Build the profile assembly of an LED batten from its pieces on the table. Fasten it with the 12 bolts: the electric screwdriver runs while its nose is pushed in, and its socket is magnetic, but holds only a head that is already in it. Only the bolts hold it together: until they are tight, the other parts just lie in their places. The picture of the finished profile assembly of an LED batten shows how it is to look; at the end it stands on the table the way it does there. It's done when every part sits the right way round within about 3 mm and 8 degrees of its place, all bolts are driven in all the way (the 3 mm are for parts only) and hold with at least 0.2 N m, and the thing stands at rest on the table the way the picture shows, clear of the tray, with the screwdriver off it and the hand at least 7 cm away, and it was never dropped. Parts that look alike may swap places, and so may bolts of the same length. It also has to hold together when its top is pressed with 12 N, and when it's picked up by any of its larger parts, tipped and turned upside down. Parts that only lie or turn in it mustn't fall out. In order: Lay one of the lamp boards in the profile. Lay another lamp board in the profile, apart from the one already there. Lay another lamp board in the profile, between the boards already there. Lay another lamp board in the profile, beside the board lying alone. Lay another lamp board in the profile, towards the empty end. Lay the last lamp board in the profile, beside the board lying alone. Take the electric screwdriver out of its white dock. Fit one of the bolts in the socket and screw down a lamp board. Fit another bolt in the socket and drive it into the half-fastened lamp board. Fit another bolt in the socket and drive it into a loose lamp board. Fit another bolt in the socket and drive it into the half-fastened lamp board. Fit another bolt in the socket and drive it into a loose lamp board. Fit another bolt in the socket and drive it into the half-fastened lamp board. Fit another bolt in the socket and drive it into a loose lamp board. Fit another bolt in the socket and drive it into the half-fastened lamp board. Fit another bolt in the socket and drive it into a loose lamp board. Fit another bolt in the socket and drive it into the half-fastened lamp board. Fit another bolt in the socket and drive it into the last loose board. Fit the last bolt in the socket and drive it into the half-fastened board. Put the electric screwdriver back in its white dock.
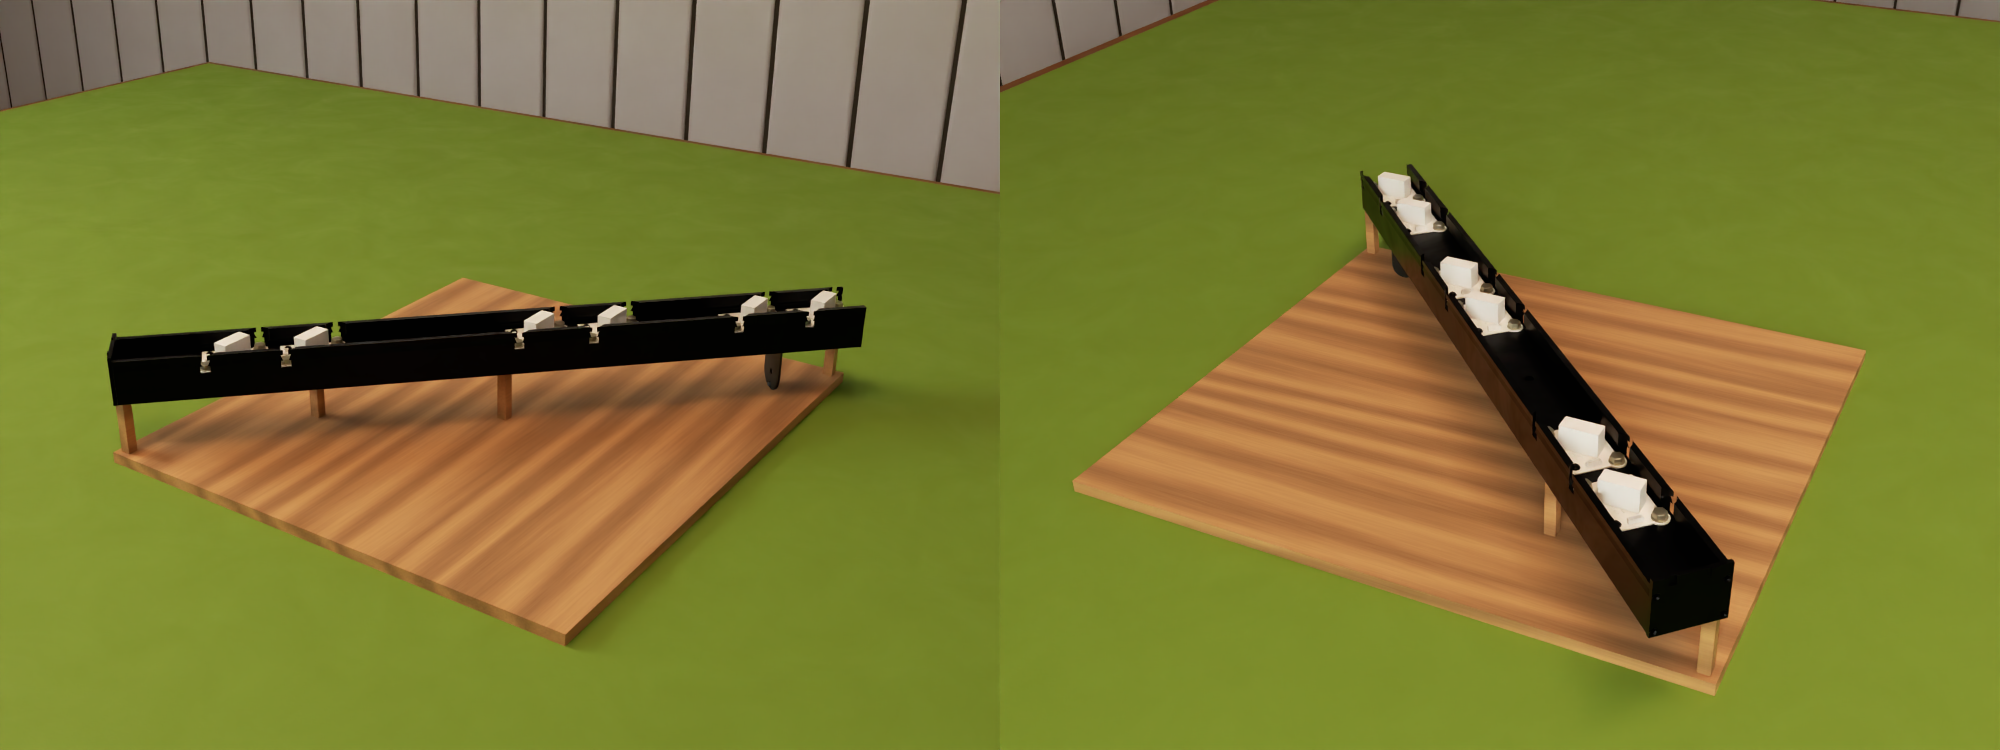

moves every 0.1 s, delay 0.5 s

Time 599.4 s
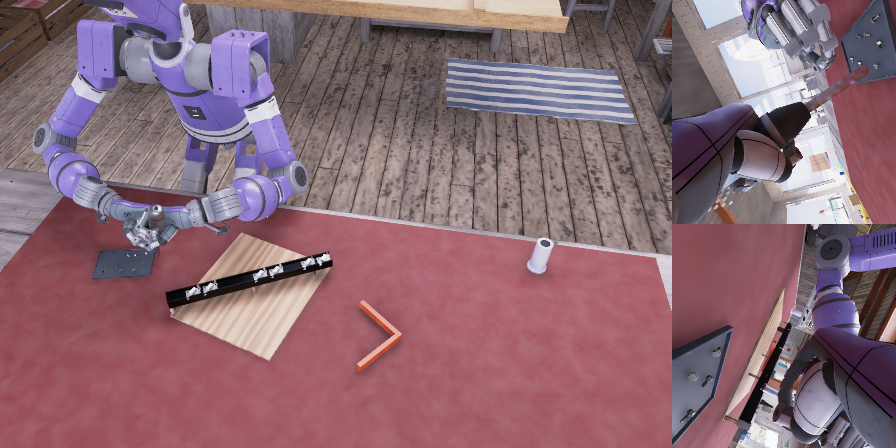C544 R383748488539526411592500540000t517539606i519551608m507545564r490542557e297734577 L389727463447524419585517450000t536435602i520465572m505466571r491470567e468746547

hold
hold
hold
hold
hold
Lr500488483
Li502492482
Lm500492485
hold
Lt498493495
hold
hold
hold
hold
Lr499488484
Lt497493497
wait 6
L499497501500500499500
L497493502498499497500t497492495m500492486r498488483
L494487505496499494500
L490481509494498490500e499497491
L488476511492497488500
L487473512491498487500
L487478512494497488500
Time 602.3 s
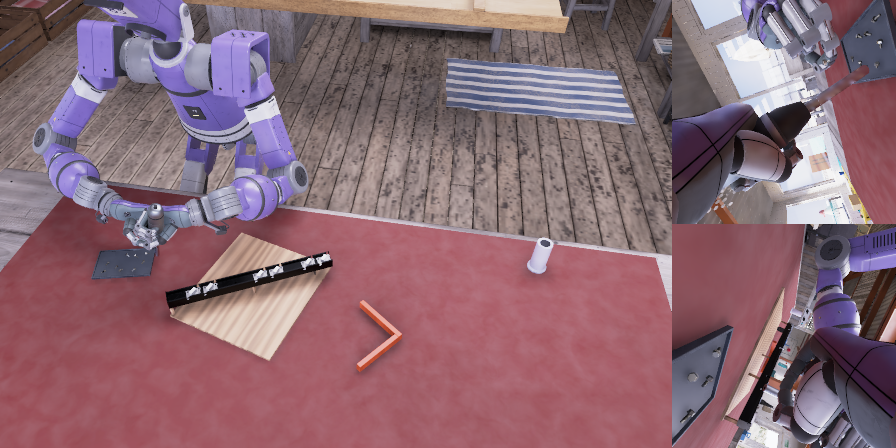C544 R383749488539526411592500540000t517539606i519551608m507545564r490542557e297734577 L389726463448524418585516450000t537435602i520465572m505466571r491470567e468746547

L485490512502495493500
L485498511507494499500m501492486r499488483
L490502508507496501500
L495502505505498501500
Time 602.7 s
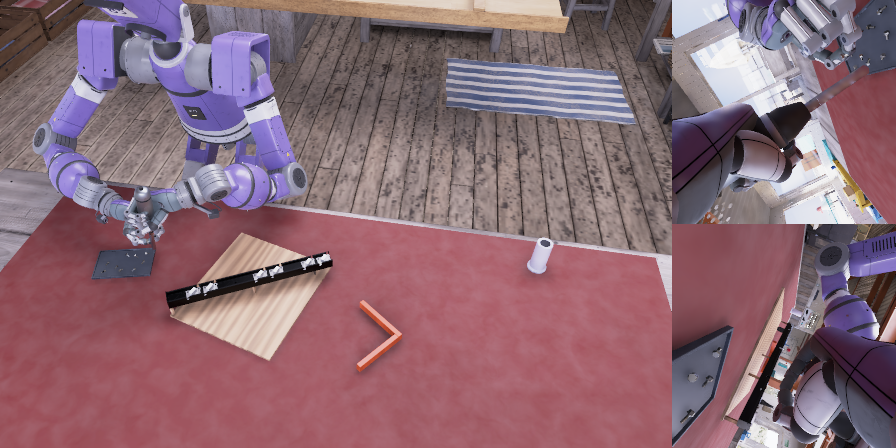C544 R383749488539526411592500540000t517539606i519551608m507545564r490542557e297734577 L384717467454521414588497452000t537435602i520465572m505466571r491470567e467744543

L498501502t497492495
Rt500504499
Lr500488484
hold
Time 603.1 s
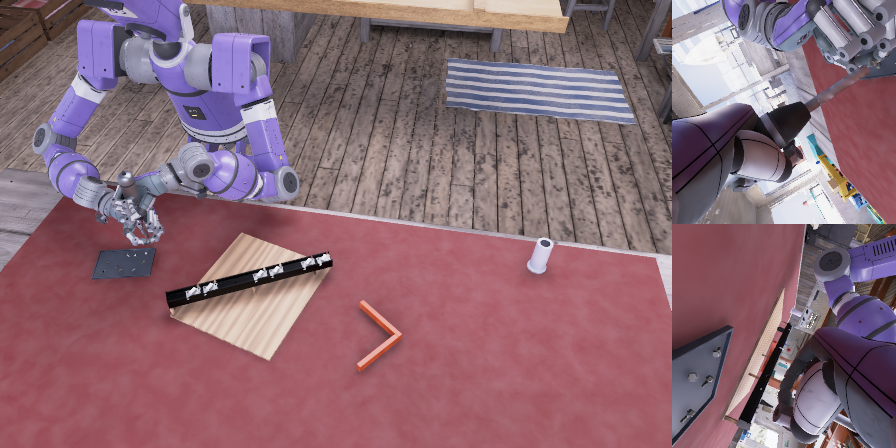C544 R383749488539526411592500540000t517539606i519551608m507545564r490542557e297734577 L378714472462526411591491458000t537435602i520465572m506466571r491470567e461743538

hold
hold
hold
hold
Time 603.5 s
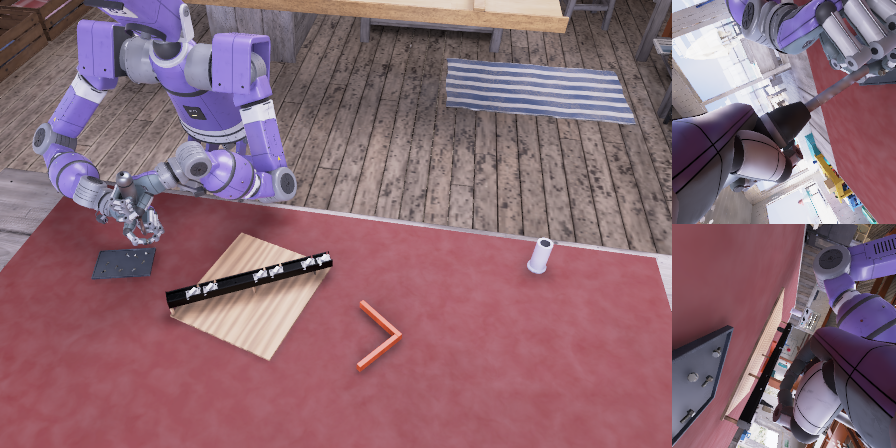C544 R383749488539526411592500540000t517539607i519551608m507545564r490542557e297734577 L377714473463529412591493459000t537435602i520465572m506466571r491470567e460744539

hold
Lm500492486
Lr499488483
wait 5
Lt497493494
hold
Lt497493495
hold
hold
hold
L501500500500501500500t497494497
L502501499498505500500
L503502499496507500500r498488483
L501502499498505500500
L498503500500502499500
L498502500
L498501500
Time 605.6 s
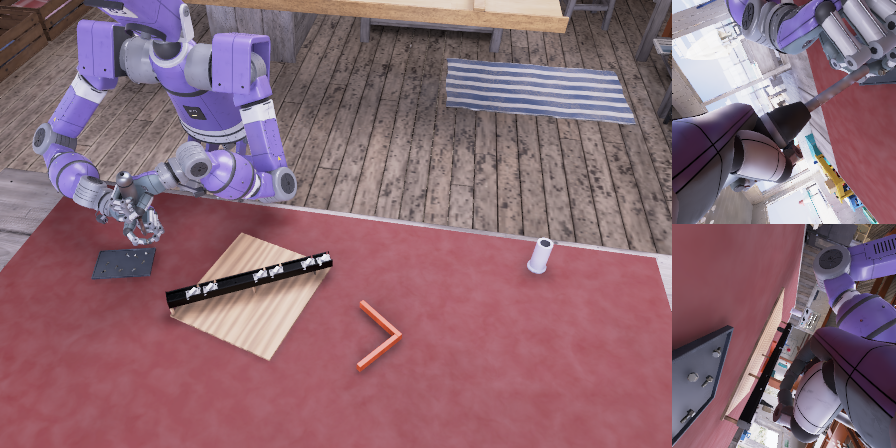C544 R383749488539526411592500540000t517539607i519551608m507545564r490542557e297734577 L378714473462528412591493459000t537434601i520465572m505466571r491470567e460744539

L499501500t497494497i502492483
L499501500r499488484
L499501500e496503502
L499501500
